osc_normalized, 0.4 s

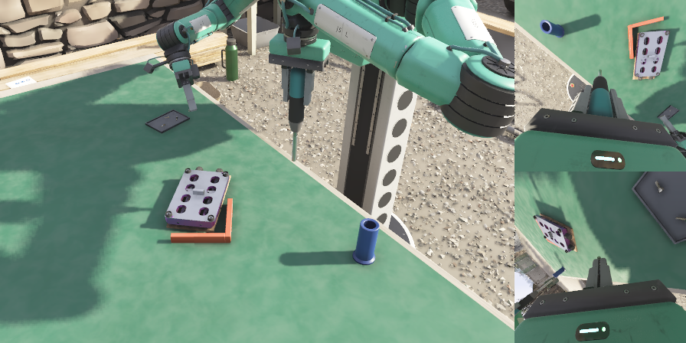R 424 -218 855, 11 64 -76, -37 -68 -63, 2. L 391 199 1056, 1 1 -100, 54 -84 -1, 34. Base. Camera 975 886 1527, -46 -66 -59, -82 57 0

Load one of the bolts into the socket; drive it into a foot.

[-0.039, 0.157, -0.013, 0.197, -0.652, 0.547, 0.99, 0.065, -0.555, 0.012, 0.003, 0.016, -0.384, 0.56, 0.000, 0.000, 0.000]
